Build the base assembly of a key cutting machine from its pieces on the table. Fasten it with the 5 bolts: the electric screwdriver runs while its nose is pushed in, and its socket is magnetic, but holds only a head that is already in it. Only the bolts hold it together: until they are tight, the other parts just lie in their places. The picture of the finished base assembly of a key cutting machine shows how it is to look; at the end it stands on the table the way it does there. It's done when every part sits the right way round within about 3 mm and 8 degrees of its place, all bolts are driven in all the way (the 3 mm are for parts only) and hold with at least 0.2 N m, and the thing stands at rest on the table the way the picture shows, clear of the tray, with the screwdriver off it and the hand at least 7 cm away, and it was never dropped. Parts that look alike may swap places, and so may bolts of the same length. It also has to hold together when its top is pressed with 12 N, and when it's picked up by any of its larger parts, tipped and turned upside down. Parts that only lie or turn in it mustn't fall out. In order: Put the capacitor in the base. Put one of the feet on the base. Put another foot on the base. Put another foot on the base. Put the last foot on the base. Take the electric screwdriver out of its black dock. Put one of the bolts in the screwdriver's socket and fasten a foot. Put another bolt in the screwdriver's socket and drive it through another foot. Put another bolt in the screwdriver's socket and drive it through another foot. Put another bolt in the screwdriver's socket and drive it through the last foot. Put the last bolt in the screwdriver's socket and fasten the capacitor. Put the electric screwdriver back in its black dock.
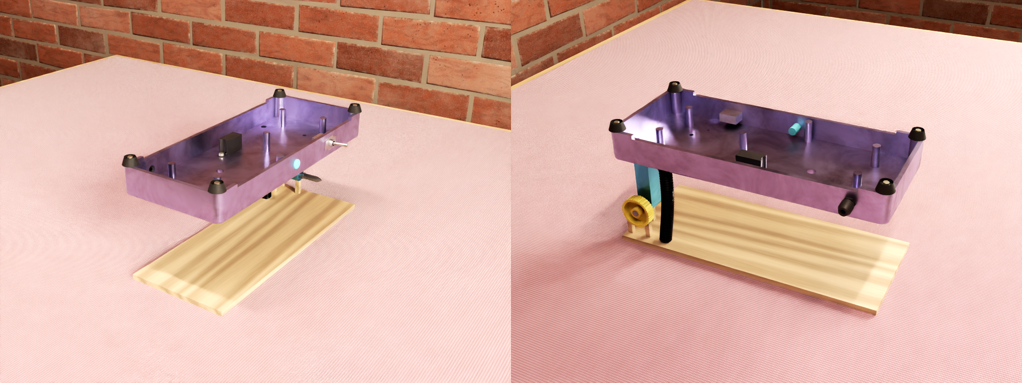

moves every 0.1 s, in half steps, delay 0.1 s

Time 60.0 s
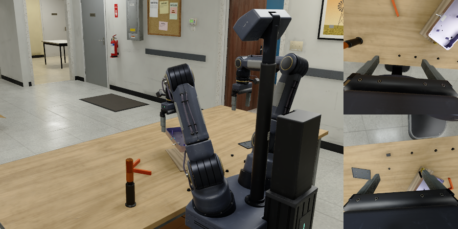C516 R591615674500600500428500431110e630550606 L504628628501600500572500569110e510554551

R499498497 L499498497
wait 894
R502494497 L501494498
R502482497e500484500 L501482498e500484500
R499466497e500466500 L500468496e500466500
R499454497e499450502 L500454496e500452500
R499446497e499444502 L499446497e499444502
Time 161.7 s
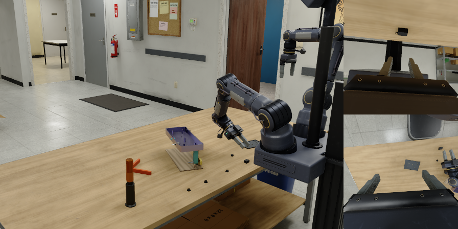C516 R672586751500600500427500431110e710522682 L607677690561555443569500572041e573586671

L506548494
L502536497
L499518497
hold
hold
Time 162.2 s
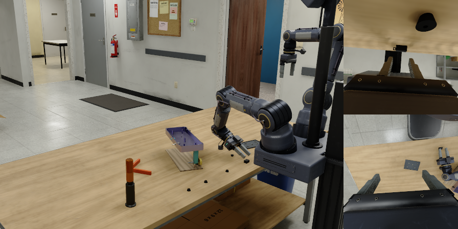C516 R672586751500600500427500431110e710522682 L608688689563550440569499572041e574599673

L499498497500500500500
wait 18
L501500498
L498510499
L498520499
L498522496
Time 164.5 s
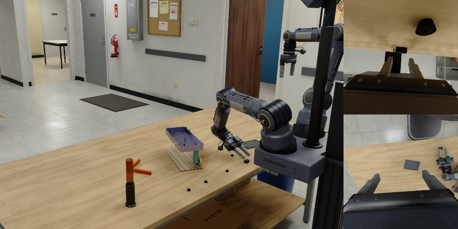C516 R672586751500600500427500431110e710522682 L608690689563550441569499573041e574600673

L499518497
L499516497
L499514497
L499508497
L501502498
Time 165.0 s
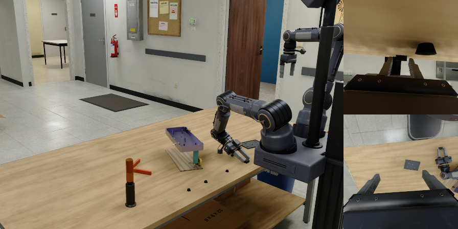C516 R672586751500600500427500431110e710522682 L608695689563550440569500573041e574605673

hold
L501498498500500500496
hold
hold
L499500497500500500496
hold
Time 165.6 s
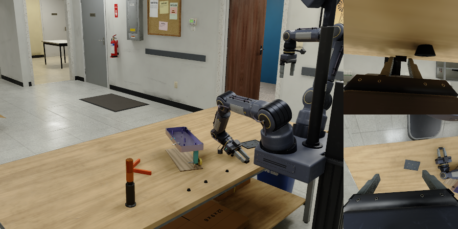C516 R672586751500600500427500431110e710522682 L608695689563550440569500573033e574606674

L499498497500500500496
hold
L499498497500500500496
hold
L501500498500500500496
hold
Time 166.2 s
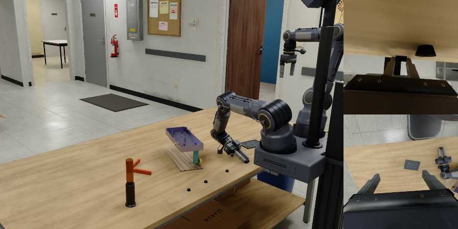C516 R672586751500600500427500431110e710522682 L608695689563550440569500573028e574606673

hold
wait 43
L499498497
L499482497503500499500
L498462499506502499500
L490444501520508491500
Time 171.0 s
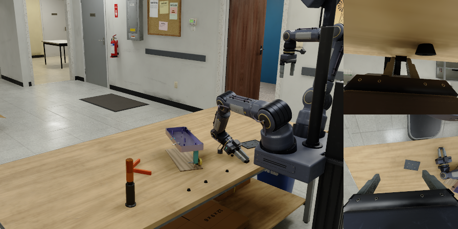C516 R672586751500600500427500431110e710522682 L608694689563550440569499573028e574605673

L480432502537514483500
L470422503550520477500
L464420506558526475500
L454428507561530477500
L442440507562530479500
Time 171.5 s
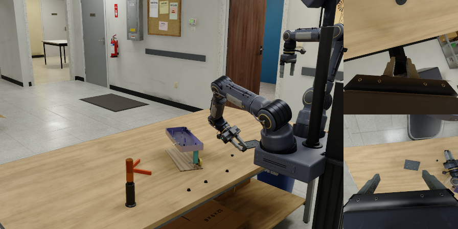C516 R672586751500600500427500431110e710522682 L602675691564560451576464554028e565583665

L428454507558530482500
L416468507556532485500
L410478508554532489500
L407484511552532492500
L407486511549532493500
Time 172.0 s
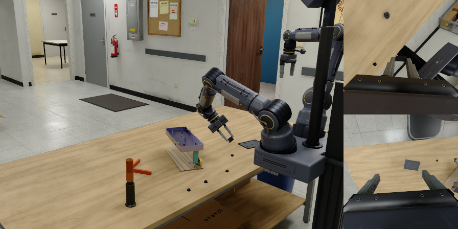C516 R672586750500600500427500431110e710522682 L581664693562572470576435502028e552573650

L406486512548532494500
L406486512549532497500
L407484511549534500500
L408484509548534502500
L409486510547534503500
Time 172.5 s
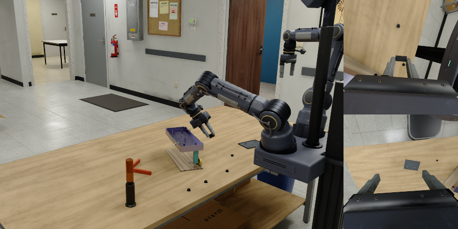C516 R672586750500600500427500431110e710522682 L555660697559580487566444450028e544576639

L415484511548536506500
L423482511547538508500
L441482508540532508500
L459486505531526507500
L472490504528522508500
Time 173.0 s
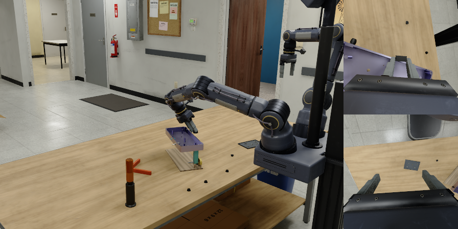C516 R672586750500600500427500431110e710522682 L533656700553585504545476414028e539580633

L475498503525522509500
L479516504522518506500
L483536504517514506500
L490542501511508505500
L498536499
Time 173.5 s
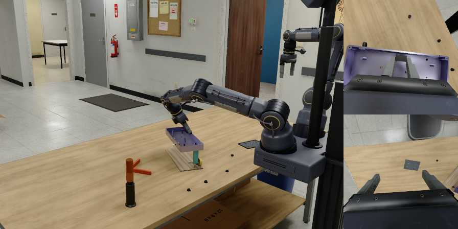C516 R672586750500600500427500431110e710522682 L527659702549586514529499404028e537583630

L503522499500500500500
hold
L501498498
hold
hold
hold
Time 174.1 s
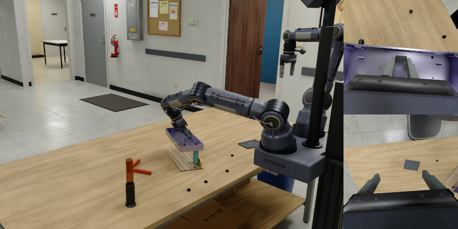C516 R672586750500600500427500431110e710522682 L526664702549586515528500404028e536586630

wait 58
L502500497
L500504493500500504500
L498508492499500506500
L499508494500500504500
L500508496
L502506497
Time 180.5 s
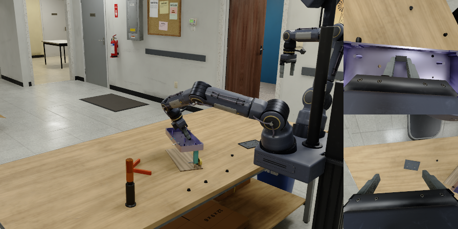C516 R672586750500600500427500431110e710522682 L526666701546588514528501404028e536585630

L501504498
L501504498
L501506498
L501506498499500502500
hold
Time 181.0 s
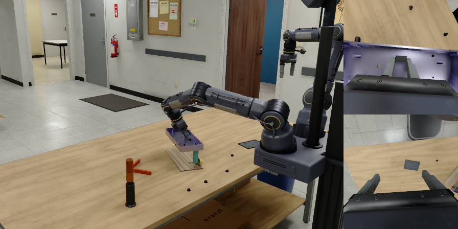C516 R672586750500600500427500431110e710522682 L526666701546587514528501404028e536586630

hold
hold
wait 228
L502502497
L502500497
hold
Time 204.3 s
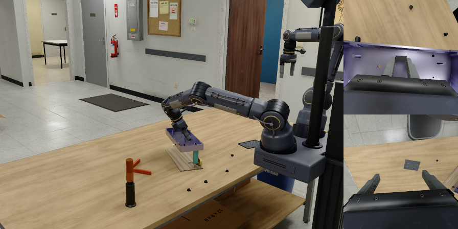C516 R672586750500600500427500431110e710522682 L526666701546588514528501404028e536586630

L501498498
L502498501
hold
L502500501
L500502500
L501502498
